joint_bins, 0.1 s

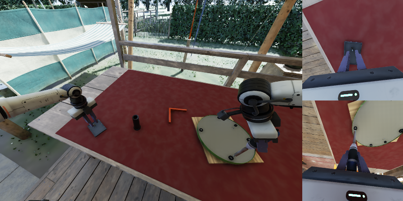R joints 122 51 -133 120 -90 99 -15, 354 -390 210, -14 -55 -82, 97 -25 0, 31. L joints 74 60 -93 80 -94 72 87, 486 410 42, -1 -1 -100, 91 -41 -1, 22. Torso joints 381. Base. Camera 152 8 594, 72 7 -69, 9 -100 0

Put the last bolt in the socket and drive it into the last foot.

128 128 128 128 128 128 128 0 128 128 128 128 128 128 127 43 128 128 128 128
